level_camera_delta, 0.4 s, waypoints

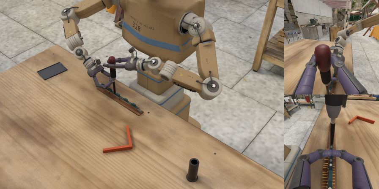R -186 1122 1307, 64 50 -58, -67 0 -74, 0, tips 0 -6 130, 0 5 130. L -163 954 1304, -91 14 39, 39 -1 92, 13, tips 0 -8 150, 0 -38 157. Base. Camera 1178, -1 67 74, 100 1 0

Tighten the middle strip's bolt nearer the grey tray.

R500500500t500502498i500495497 L503501501500510500487t508452461i492563484 B500500500
